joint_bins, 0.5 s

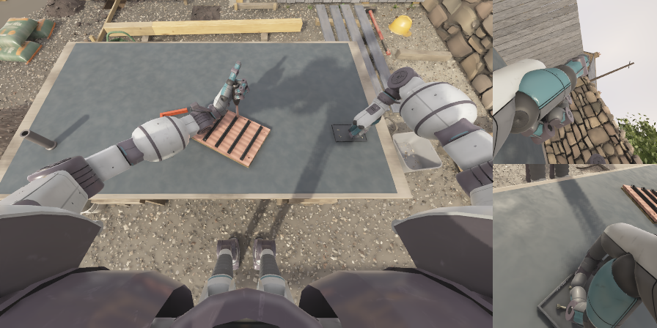R joints 50 52 -43 65 93 -98 -109, 563 -513 13, -15 -9 -98, -40 92 -3, 0, tips 24 49 132, 28 65 135, 9 56 78. L joints 48 38 -67 89 27 36 119, 645 -27 216, -15 -94 31, -99 13 -8, 0, tips 85 -118 98, 32 -46 83, 7 -42 72. Torso joints 534. Base. Head 0 68. Camera 129 0 725, 38 0 -93, 0 -100 0

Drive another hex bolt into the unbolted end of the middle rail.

128 128 128 128 128 128 128 0 128 128 128 128 128 128 128 128 128 132 129 124 126 126 132 133 0 128 128 128 128 128 128 128 128 128 128 128 128 128 128 128
